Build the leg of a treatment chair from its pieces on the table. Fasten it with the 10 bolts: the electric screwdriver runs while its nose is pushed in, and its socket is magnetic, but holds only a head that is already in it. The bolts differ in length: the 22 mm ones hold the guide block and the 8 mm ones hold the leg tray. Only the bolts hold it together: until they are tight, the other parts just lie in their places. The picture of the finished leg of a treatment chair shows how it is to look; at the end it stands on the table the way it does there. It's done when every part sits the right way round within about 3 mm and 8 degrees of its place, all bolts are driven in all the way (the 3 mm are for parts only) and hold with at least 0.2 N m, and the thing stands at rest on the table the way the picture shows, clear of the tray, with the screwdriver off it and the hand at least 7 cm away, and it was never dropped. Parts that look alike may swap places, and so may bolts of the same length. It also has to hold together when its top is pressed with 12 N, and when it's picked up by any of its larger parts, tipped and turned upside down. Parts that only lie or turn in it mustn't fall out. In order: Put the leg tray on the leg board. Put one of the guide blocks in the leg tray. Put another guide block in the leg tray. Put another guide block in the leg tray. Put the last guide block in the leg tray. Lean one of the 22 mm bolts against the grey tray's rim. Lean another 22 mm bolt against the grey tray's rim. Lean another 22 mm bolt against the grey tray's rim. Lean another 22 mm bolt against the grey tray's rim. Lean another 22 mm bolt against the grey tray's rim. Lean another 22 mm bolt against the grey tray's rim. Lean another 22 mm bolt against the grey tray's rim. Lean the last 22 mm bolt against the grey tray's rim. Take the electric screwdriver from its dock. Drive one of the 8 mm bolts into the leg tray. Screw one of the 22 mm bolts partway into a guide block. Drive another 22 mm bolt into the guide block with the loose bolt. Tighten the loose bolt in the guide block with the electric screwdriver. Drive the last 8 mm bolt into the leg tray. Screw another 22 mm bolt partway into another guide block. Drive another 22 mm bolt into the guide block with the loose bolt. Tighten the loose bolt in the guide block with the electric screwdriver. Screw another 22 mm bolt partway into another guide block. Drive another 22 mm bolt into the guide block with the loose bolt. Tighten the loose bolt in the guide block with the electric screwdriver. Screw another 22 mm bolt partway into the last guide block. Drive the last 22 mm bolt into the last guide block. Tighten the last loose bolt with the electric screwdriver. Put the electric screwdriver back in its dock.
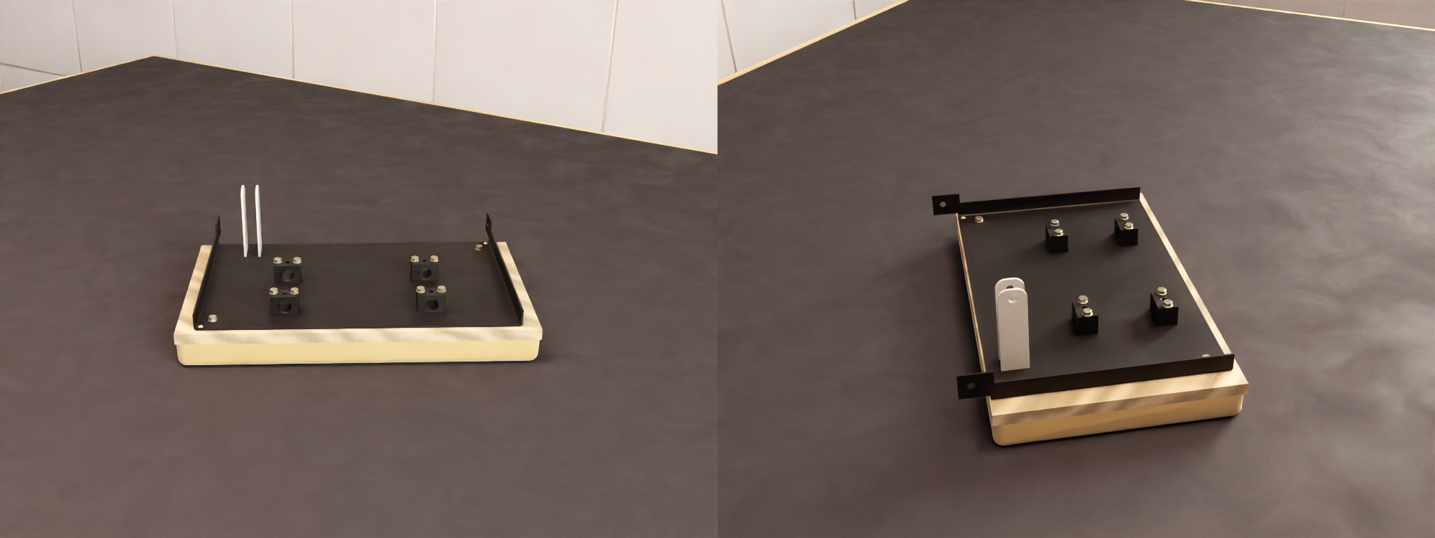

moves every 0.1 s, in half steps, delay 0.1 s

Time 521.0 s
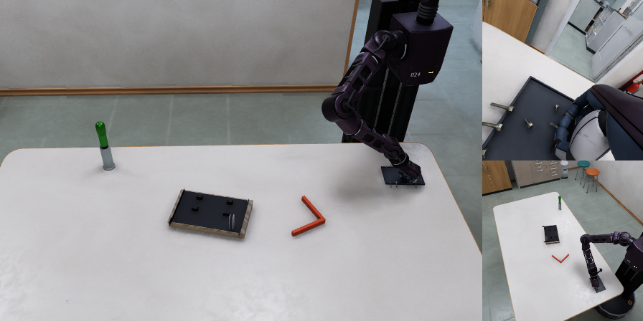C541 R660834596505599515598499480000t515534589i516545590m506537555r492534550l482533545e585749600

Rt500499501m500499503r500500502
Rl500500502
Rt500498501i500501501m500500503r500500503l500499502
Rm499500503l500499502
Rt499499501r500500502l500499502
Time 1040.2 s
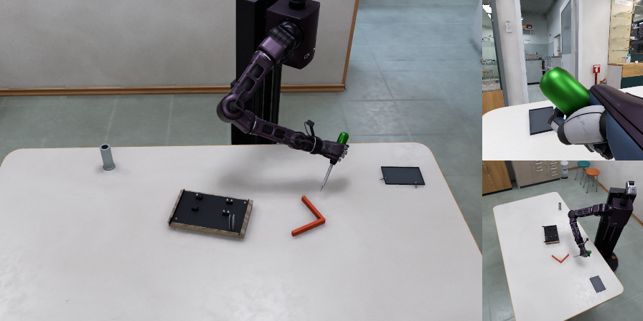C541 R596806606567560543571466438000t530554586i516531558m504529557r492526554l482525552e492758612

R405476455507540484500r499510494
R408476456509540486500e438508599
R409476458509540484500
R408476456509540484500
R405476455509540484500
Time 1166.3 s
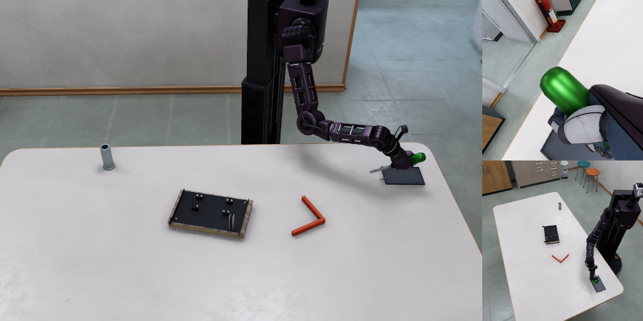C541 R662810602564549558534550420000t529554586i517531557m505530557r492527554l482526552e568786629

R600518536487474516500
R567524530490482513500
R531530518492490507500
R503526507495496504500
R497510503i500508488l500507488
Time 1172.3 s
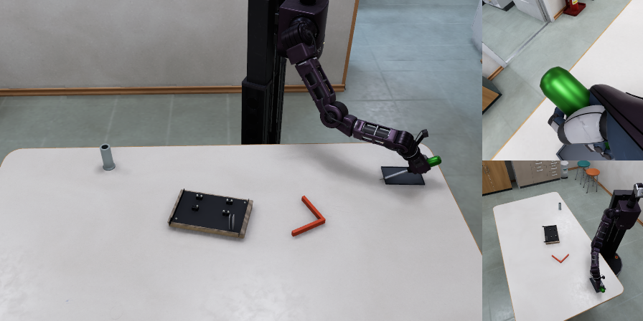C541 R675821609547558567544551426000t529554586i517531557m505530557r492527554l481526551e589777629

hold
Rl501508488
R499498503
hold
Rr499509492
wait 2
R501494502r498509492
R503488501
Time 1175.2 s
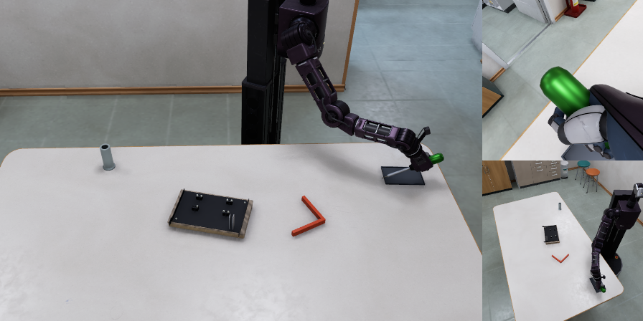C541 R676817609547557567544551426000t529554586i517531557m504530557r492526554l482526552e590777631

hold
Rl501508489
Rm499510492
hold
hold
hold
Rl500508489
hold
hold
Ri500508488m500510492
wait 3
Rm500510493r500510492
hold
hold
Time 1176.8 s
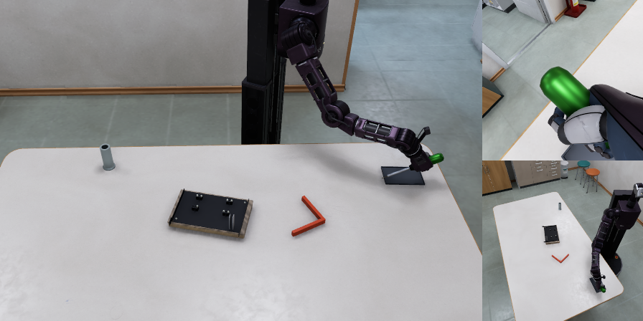C541 R676817609547557567544551426000t529554586i517531557m505530557r493527554l482526552e590777631

hold
hold
hold
hold
Rr498509492
hold
hold
hold
Rl499507488
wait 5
Rl501508489
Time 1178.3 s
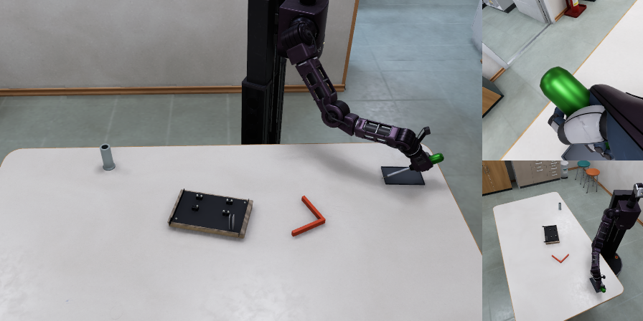C541 R676817609547557567544551426000t529554586i517531557m505530557r492526554l481526551e590777631

hold
Rl501508488
Rr500510492
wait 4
Ri501508488
hold
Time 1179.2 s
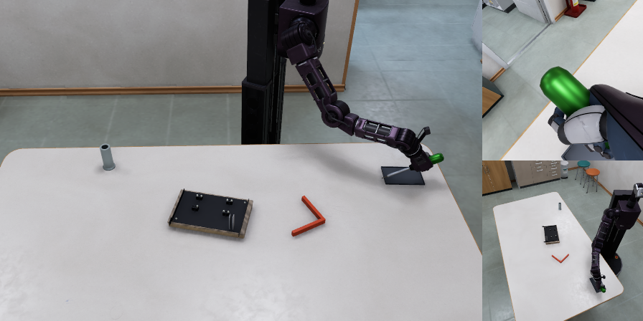C541 R676817609547557567544551426000t529554586i517531557m505530557r493527554l482526551e590777631

Rr498509492
Rm500510492
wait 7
Rr499510493
hold
Rm500510493
hold
hold
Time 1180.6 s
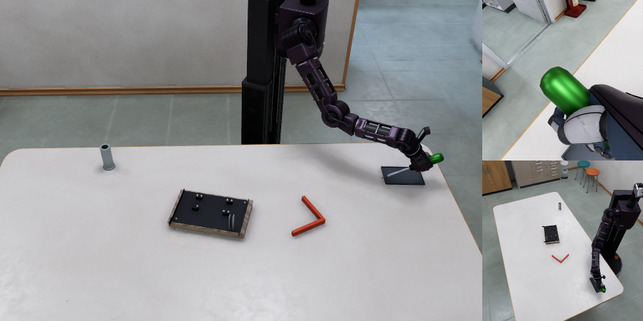C541 R676817609547557567544551426000t529554586i517531557m505530557r492527554l482526551e590777631

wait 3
R496494501r499509492
R480482499500506500500
R458468493503514497500i500508487
R428456485504524494500
R404452479505532492500m499510493e392542493
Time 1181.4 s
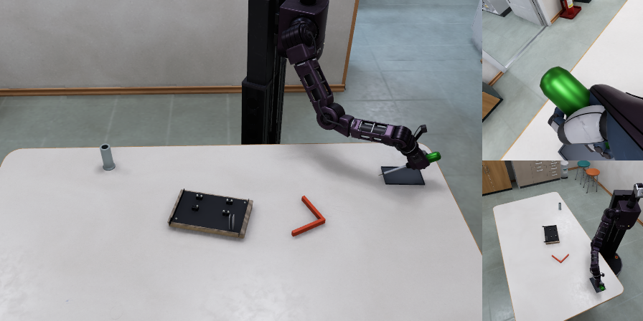C541 R672814608552556565540551424000t529554586i517531557m505530557r492526554l482526551e586780630

R392454478505536492500e375532487
R391460478507536491500i500508488e372516479
R391460478505538492500
R391460478503538492500e386508504
R389460479502538493500e384498505
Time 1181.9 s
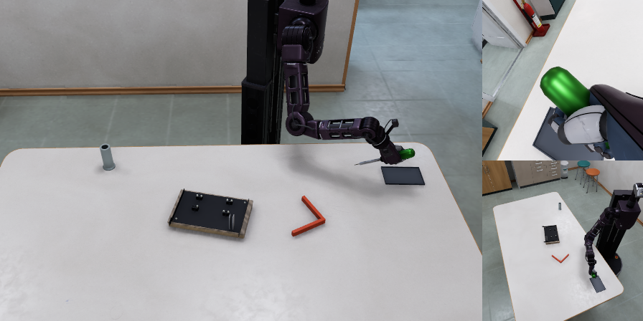C541 R648804602574549547519552417000t529554586i516531557m504530557r492526554l482526551e558787629

R389462481502538493500e388494511
R389466481499538492500
R389468481497540493500
R393470479495540493500
R392470478496540495500
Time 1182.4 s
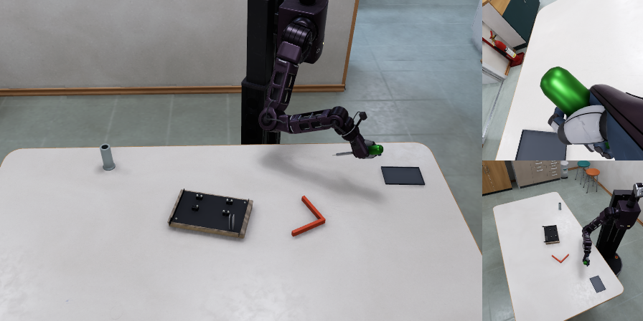C541 R622795596588543520494552414000t529554586i516531557m504530557r492526554l482526551e533788635

R392470476494540496500
R392472478492538497500
R391472480488538496500i501508488e447498562
R391474480486538497500m500510492
R391476480486538497500r500510492
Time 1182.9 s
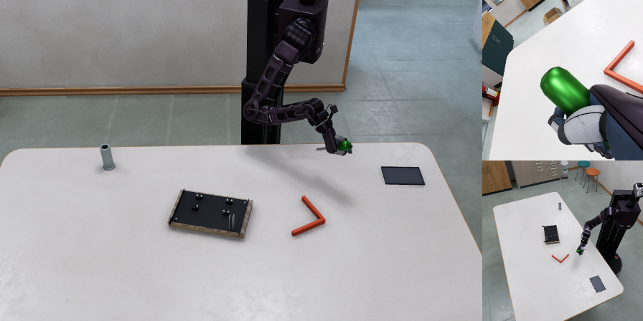C541 R597788590591539488469547417000t529554586i517531557m504530557r492526554l482526551e519788649

R393478479484538498500
R393478479482536498500
R391478480480536499500e474492566
R389478479480534499500
R388482477478534500500r499510492
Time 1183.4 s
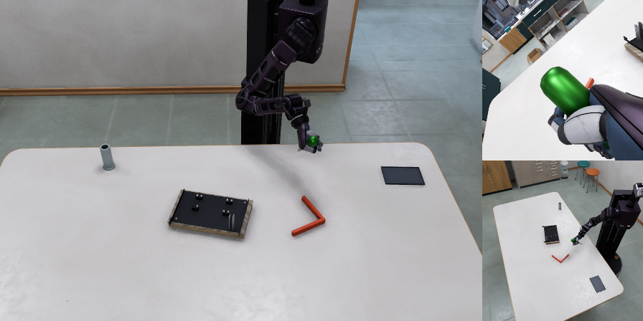C541 R571783583584533457447537424000t529554586i517531557m505530557r493526554l482526551e511788665

R389484475477532501500i500508488m500510493
R391482474475532501500
R391482474473530502500r498510493e499496541
R389482475471528503500
R390484476469526503500
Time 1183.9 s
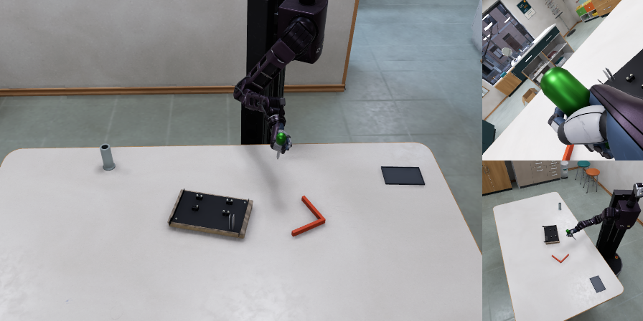C541 R544778575570521432429522433000t529554586i517531557m505530557r493527554l482526551e509786678

R390484476469524503500
R392488476467522504500
R388492473468520506500
R387494475466518507500r499509492
R388492477466516507500
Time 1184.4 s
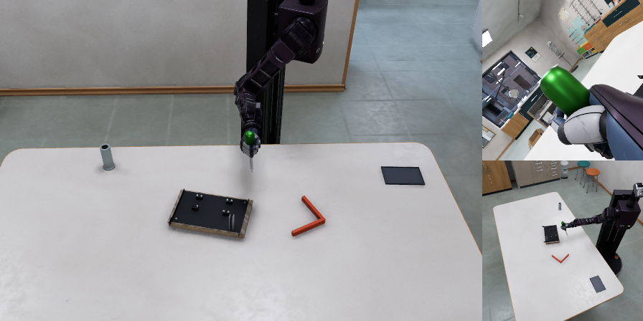C541 R517775568557503418418503443000t529554586i517531557m505530557r492527554l482526551e509786682

R392494478464514507500
R393498473463512510500
R392502471463510510500
R390504470463508510500
R394506470465506509500
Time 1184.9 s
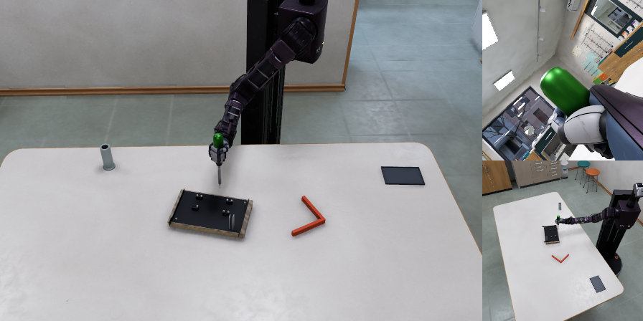C541 R490774560550480416414481453000t529554586i517531557m505530557r492526553l482526551e505783675

R404510473468506510500
R433518481476504509500r499510494
R463526489487502505500
R488522496494502502500
hold
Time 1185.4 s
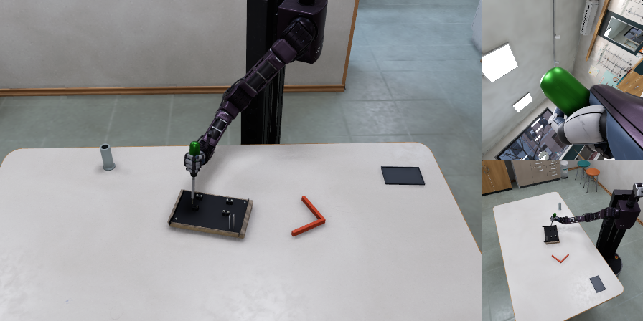C541 R472777555550466420414467460000t529554586i517531557m505530557r493526553l482526551e500777655

hold
hold
Rr499511495
R503498501503500501500
hold
hold
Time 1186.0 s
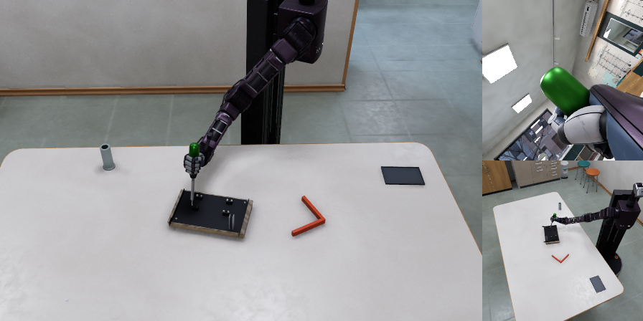C541 R471778555549466420414466461000t529554586i517531557m505530557r493526553l482526551e501777653

hold
Rm499511493r498510494
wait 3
R505498502r499511495
R508502503
R510504503
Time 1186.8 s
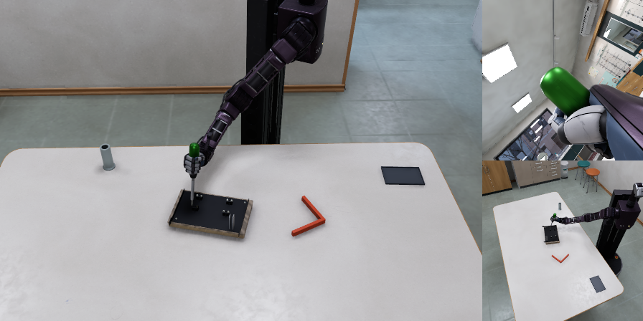C541 R471778555549466420414466461000t529554586i517531557m504530557r492526553l482526551e501777654

R507504502m500511493
hold
R503500501
Ri501508489r499510493
hold
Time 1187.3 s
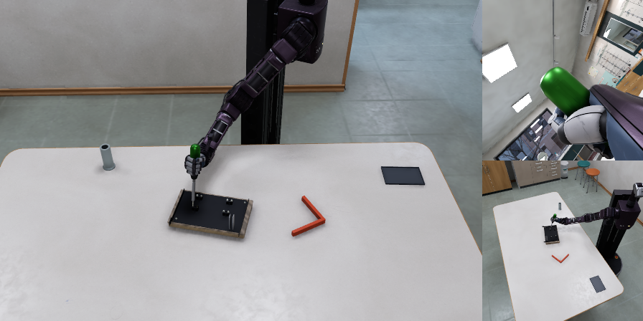C541 R472780555549466420414466461000t529554586i517531557m504530557r492527554l482526551e502778654

R503500503
hold
R504500505m500510493
hold
R504498505i500508488
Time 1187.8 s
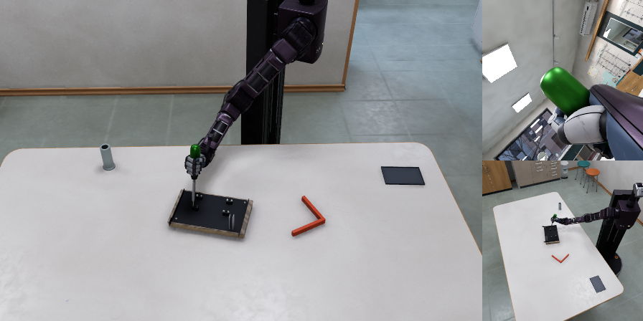C541 R472780556549466420414466461000t529554586i517531558m505530557r492527554l482526551e502778654

hold
R503498503r499509492
hold
hold
hold
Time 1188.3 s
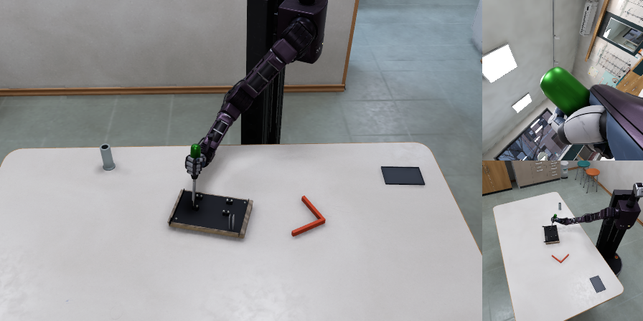C541 R472780556550466420414466461000t529554586i517531557m505530557r492526554l482526551e502778654

hold
Re489488498
hold
hold
hold
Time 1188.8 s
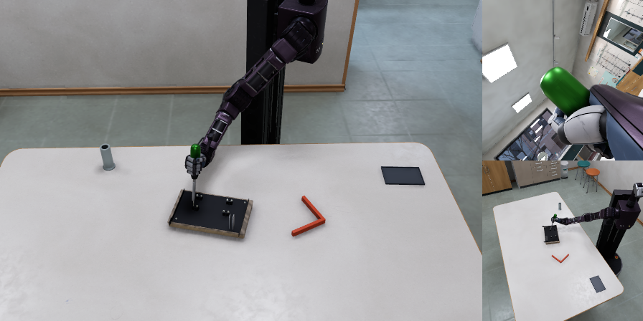C541 R472780556550466420414466461000t529554586i517531557m505530557r492526554l482526551e500777654

hold
hold
hold
Rr498510493
hold
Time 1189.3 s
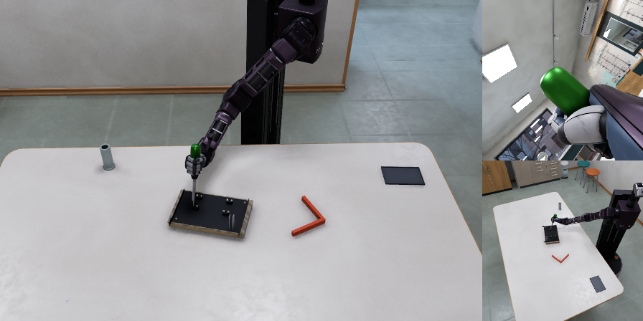C541 R472780556550466420414466461000t529554586i517531557m505530557r492526554l482526551e500777654

hold
R503498501
R502496495506500500500
R501496487510500498500
R498496479516500498500
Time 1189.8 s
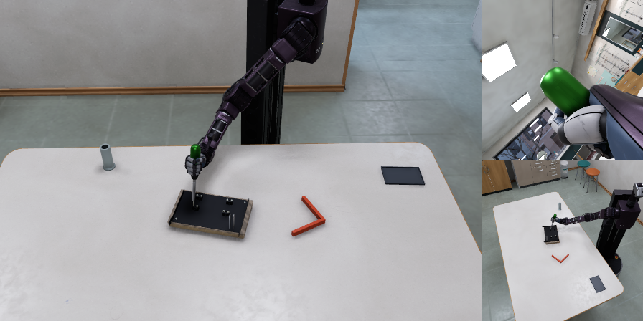C541 R472780555549468419414468460000t529554586i517531557m505530557r492526554l482526551e500776654

R497498471520500496500r499510492
R495500465524500495500
R496502461526500496500
R495504459526500496500
R496508461525500497500r499510493
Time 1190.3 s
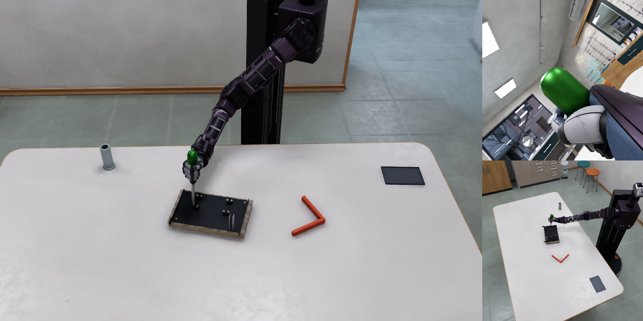C541 R471782547549480415413478455000t529554586i517531557m505530557r492526554l482526551e497773653

R497508469518502497500
R499506481513502499500m500510492
R499502492
R502498499504500500500
R503498501
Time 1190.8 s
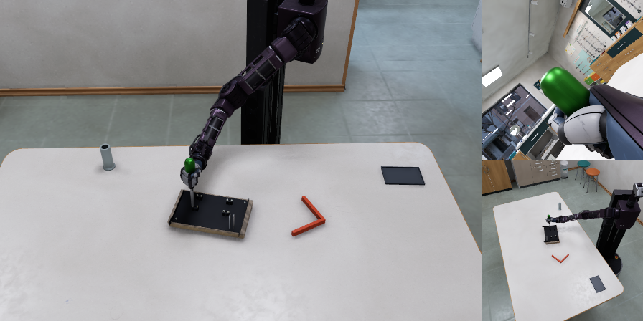C541 R469784542548489413412485454000t529554586i517531557m505530557r492526554l482526551e496769648

hold
R503498501500500500500
hold
hold
hold
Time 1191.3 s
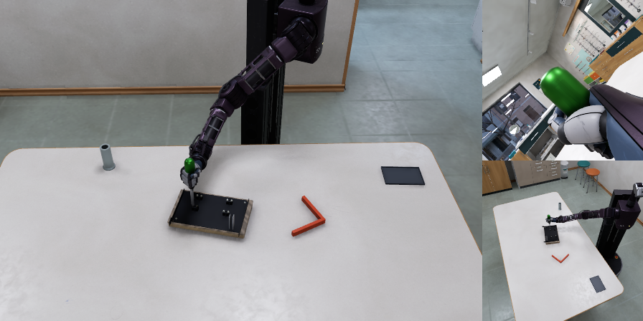C541 R469784542548489413412486454000t529554586i517531557m505530557r492526554l482526551e496768648

Rm499510493
hold
Rr500510492
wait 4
R504498500i500508487r499509492
hold
Rr498510492
Rm500511493
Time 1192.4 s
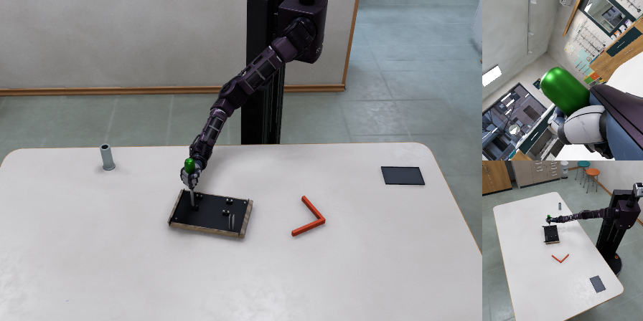C541 R469784542548489413412486454000t529554586i517531557m504530557r493526552l482526551e496768648

Rr498510494
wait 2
R503498501
Rr499510494
hold
Rr499511495
hold
Ri501508488
Re496494495
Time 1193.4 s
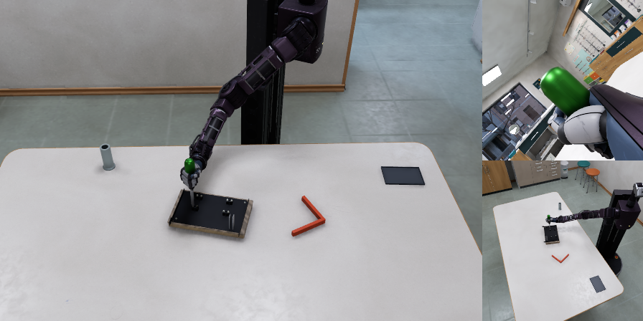C541 R469784542548489413412486454000t529554586i517531557m505530557r493526553l482526551e496768647

hold
Rm500510493
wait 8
R504500500i500508488
R504504500
hold
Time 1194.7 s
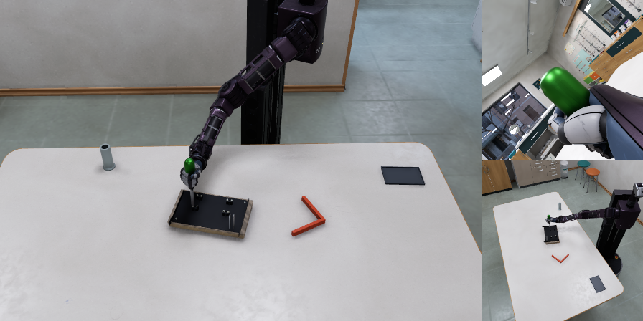C541 R469784542548489413412486454000t529554586i517531557m505530557r493526553l482526551e495768647

R504504500
R504504499
R504506499
Rm500510492
R504504500
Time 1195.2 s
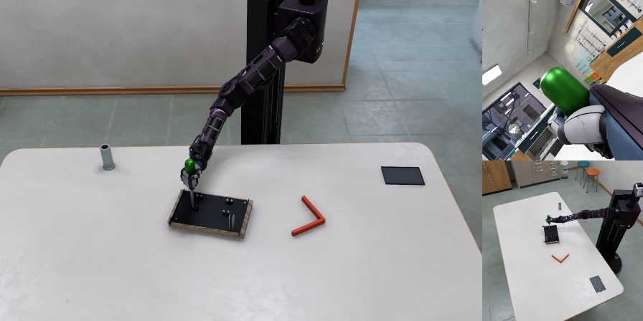C541 R470785541548490413413486454000t529554586i517531557m505530557r493526553l482526551e496768647

hold
R503504501
R503504501
R504504499
Rr498511495
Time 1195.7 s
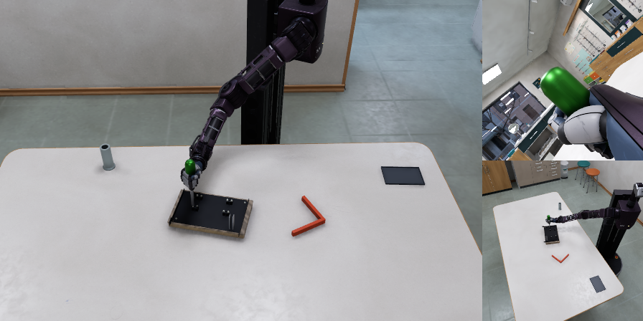C541 R470785541548490413413486453000t529554586i517531557m505530557r493526553l482526551e496768646

R504504500
R505504502
Rm499510493
R503504503r499510493
hold
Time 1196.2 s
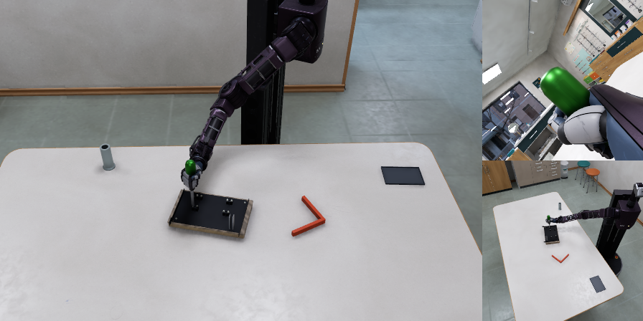C541 R470785541548491413413485453000t529554586i517531557m505530557r492527555l482526551e496768646

Ri500508487
R501506502
hold
R503504501
hold
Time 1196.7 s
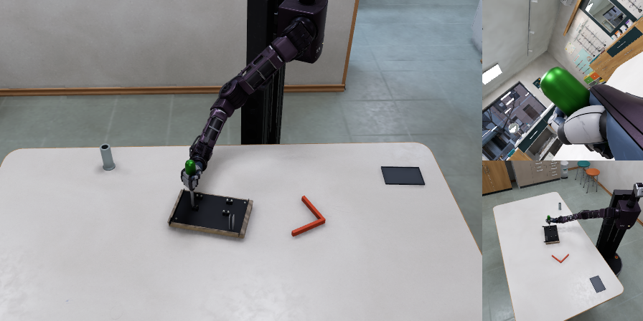C541 R470786541548490413413485453000t529554586i517531557m504530557r492527554l482526551e496768646

hold
Rr499510493
hold
hold
Rr499510492
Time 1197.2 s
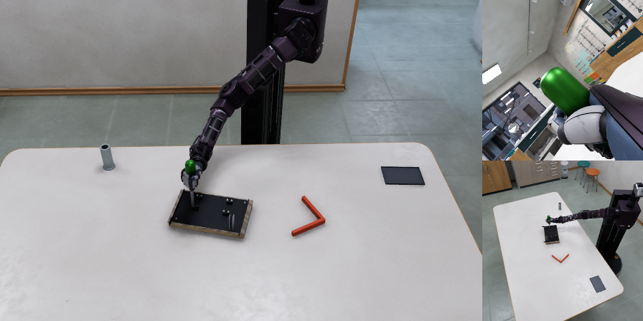C541 R470786541548490413413485453000t529554586i517531557m504530557r492527554l482526551e496768646

hold
Rm500510493
hold
R504504500
hold
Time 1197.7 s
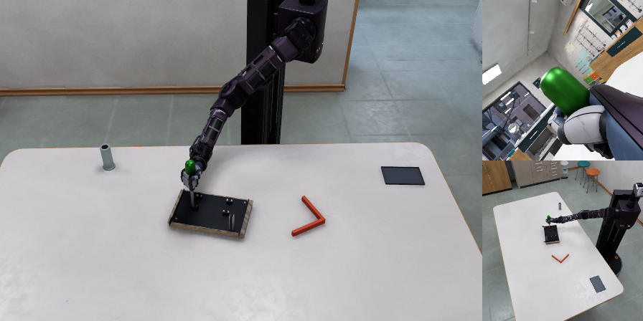C541 R470786541548490413413486453000t529554586i517531557m505530557r493526554l482526551e496768646

hold
R503504501r498510493
hold
Ri501508488
R504504500
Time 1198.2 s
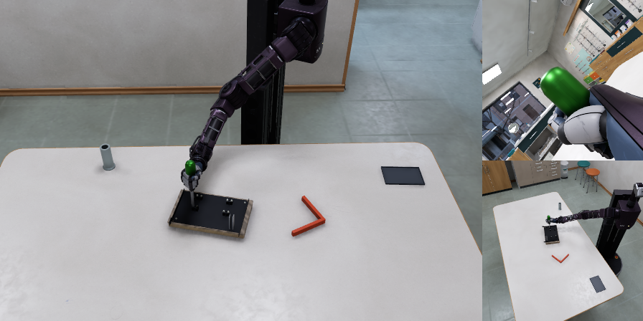C541 R470786541548490413413485453000t529554586i517531557m505530557r492526554l482526551e496768646

hold
R504504500
hold
R503504501
hold
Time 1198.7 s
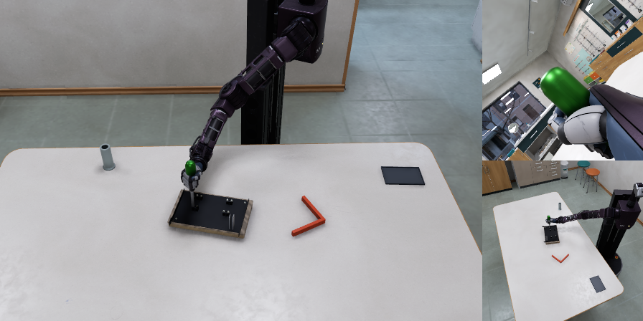C541 R470786541548490413413485453000t529554586i517531557m505530557r492526554l482526551e496768646

hold
Rr499510492
R504504500
Ri500508488
hold
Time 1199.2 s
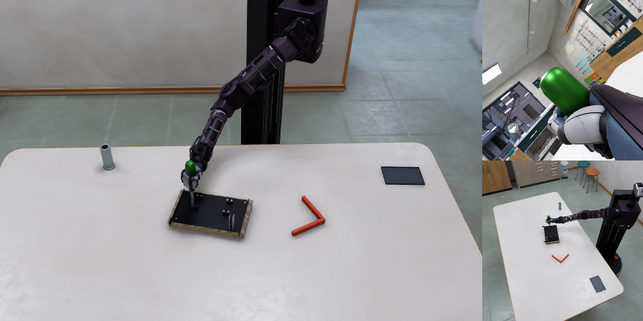C541 R470787541548490413413486453000t529554586i517531557m505530557r492526554l482526551e496768646

R503504501
hold
hold
R504504500
Rr499510492
